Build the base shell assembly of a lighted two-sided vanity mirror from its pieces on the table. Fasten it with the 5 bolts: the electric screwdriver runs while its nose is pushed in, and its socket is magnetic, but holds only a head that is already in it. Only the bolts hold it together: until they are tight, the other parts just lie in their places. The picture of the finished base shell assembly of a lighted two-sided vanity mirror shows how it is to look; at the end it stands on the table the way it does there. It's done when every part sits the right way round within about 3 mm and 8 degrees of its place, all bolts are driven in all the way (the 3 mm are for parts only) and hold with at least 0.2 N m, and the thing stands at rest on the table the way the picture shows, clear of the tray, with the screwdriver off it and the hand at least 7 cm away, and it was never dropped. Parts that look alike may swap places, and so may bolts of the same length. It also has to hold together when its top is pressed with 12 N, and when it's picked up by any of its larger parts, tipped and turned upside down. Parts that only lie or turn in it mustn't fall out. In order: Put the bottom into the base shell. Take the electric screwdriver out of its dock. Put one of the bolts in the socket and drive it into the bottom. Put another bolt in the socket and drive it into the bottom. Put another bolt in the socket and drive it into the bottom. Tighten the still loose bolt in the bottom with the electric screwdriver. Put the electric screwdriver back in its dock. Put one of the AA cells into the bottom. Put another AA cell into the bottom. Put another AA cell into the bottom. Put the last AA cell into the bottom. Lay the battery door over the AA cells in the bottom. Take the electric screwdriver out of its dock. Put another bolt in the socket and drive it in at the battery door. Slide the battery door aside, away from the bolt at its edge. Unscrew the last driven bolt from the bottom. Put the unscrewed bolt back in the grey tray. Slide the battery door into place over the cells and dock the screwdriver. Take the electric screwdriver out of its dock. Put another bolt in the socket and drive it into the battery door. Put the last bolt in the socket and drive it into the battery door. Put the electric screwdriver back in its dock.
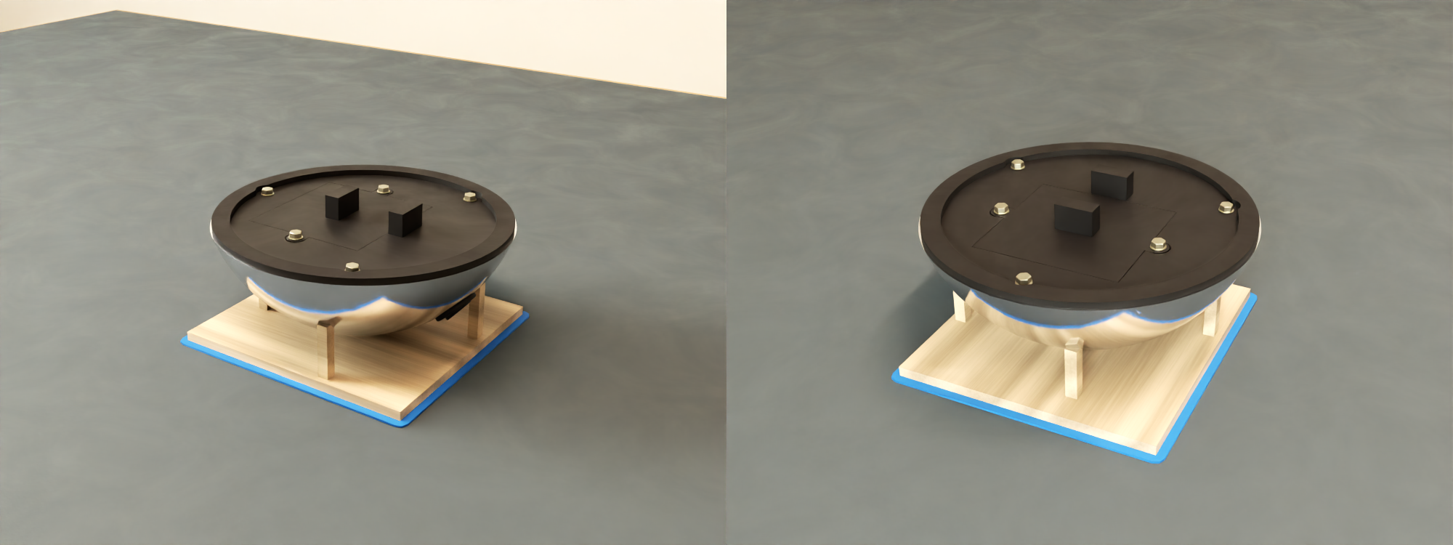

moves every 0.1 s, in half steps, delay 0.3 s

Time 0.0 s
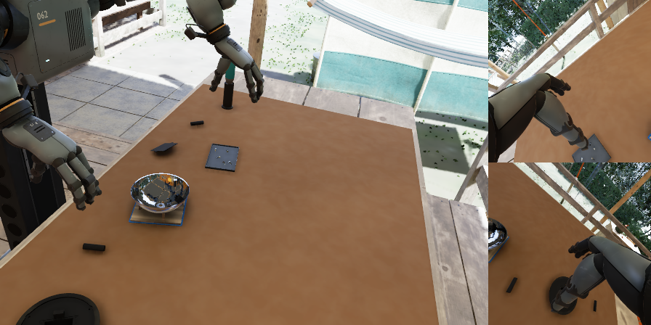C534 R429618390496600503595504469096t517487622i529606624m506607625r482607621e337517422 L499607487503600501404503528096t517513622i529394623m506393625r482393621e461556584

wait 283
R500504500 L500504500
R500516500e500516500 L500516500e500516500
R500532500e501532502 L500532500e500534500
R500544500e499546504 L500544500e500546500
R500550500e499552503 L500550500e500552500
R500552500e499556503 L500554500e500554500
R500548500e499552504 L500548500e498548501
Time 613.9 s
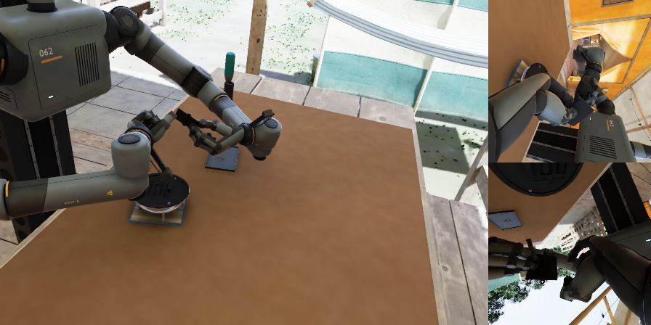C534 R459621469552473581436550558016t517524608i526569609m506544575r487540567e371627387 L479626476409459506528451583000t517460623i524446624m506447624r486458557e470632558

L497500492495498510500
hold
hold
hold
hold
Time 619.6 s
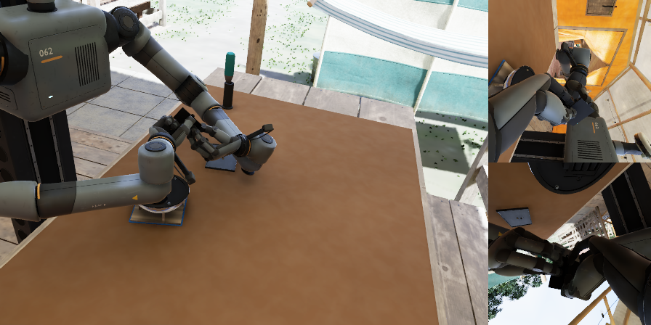C534 R471625474551470581437551559009t517528608i525563609m506544575r487540567e382631393 L480625472417445508533462586000t517460623i524447624m506447624r486458557e467637554

Rt500504499i500499499m500500498r500500498
Ri500499499m500500497r500500497 Li500506498
hold
Ri500498500m500500497r500500497
Rm500500497r500501498
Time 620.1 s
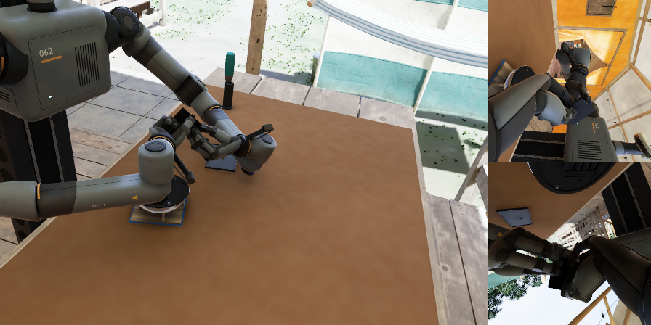C534 R471625474551470581437551558008t517527607i525559608m506544574r487540566e382631393 L480625472417445508533462587000t517460623i524447624m506447624r486458557e467637554

Rr500501498
Ri500498499
L500500500
hold
Lt501493498i500504498m500502499
Lt500498500i500501500m500501500
Lt500501500i500499500m500499500
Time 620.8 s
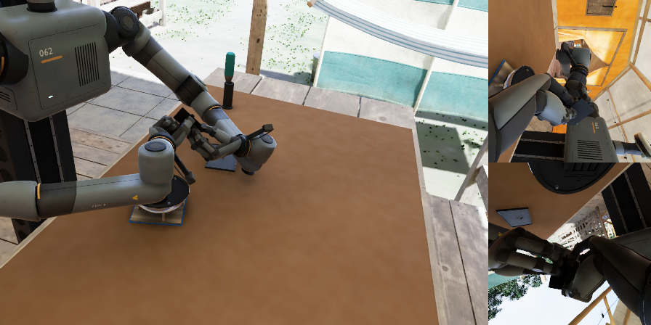C534 R471625474551470581437551558006t517528607i525558609m506544569r487541562e382631393 L480625472417445508533462586000t517460623i524446624m506447624r486458557e467637553

Lt500501500i500499500m500498500
Lt500502500i500498500m500498500
Lt500502500i500497500m500497500
Lt500507500i501493500m500493500r500501502
Lm500493500r500501505
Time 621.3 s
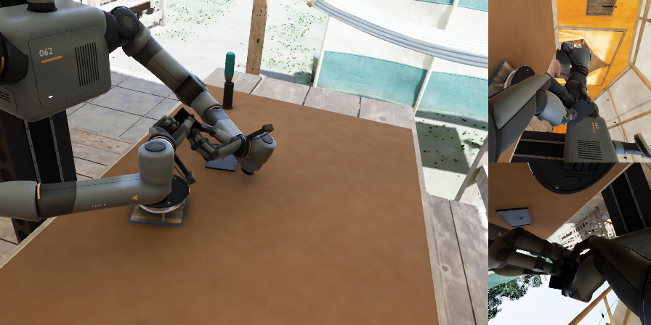C534 R471625474551470581437551558006t517528607i525558609m506544569r487541562e382631393 L480625472417445508533462587000t516462623i524445625m506445624r486458557e467637553

Lr500501505
Li500498500r500501506
Lt500503500i500497500m500497500r500501505
Lt500506500i501494500m500494500r500501504
hold
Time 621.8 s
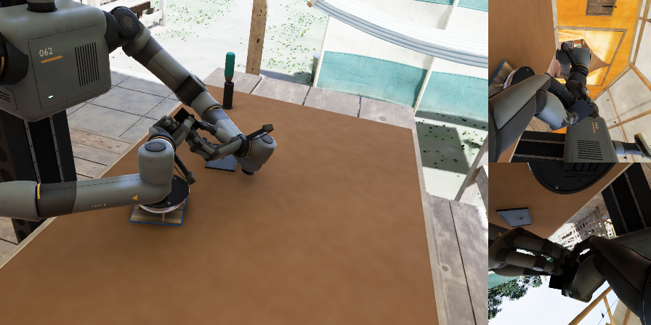C534 R471625474551470581437551558006t517528607i525558609m506544569r487541562e382631393 L480625472417445508533462587014t516468623i525438625m506438624r487459561e467637553

Lr500500501
Li500499500r500500501
hold
L502500499t500501500
L506504500
L510508499t500502500i500499500m500499500
L512510498
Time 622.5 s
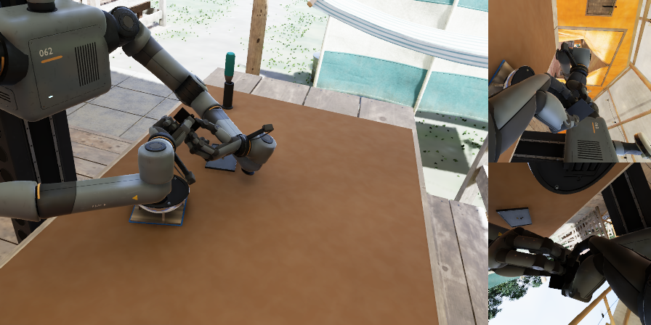C534 R471625474551470581437551558006t517528607i525558609m506544569r487541562e382631393 L480625472417445508533462587026t516474623i525432625m506432624r487460567e467637553

L514512497
L524518496
L534524494
L538528495
L534524494
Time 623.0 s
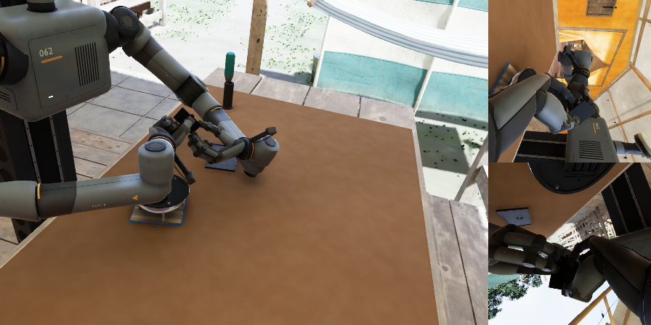C534 R471625474551470581437551558006t517528607i525558609m506544569r487541562e382631393 L483627472417445508533462586029t516476623i526431625m506431624r487460567e468637551

L518512498
hold
hold
hold
hold
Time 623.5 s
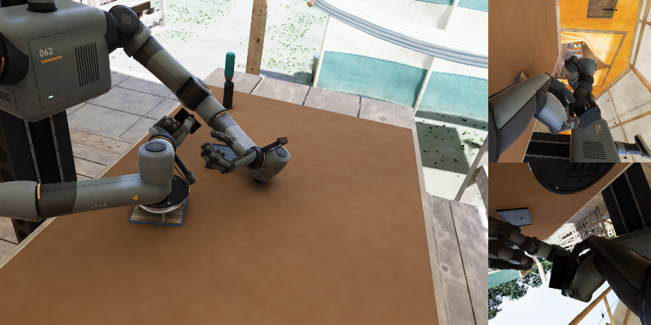C534 R471625474551470581437551559006t517528607i525558609m506544569r487541562e382631393 L491633470417445507533462587029t516476623i526431625m506431624r487460567e470634540

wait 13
Ri500497499
hold
hold
hold
hold
